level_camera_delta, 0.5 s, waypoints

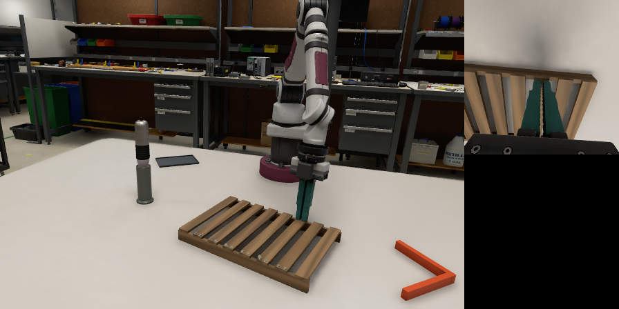R 181 385 729, -8 99 -11, 84 0 -55, 3. Camera 428, 1 31 95, 100 -3 0

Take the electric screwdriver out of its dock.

R500489501500500500503
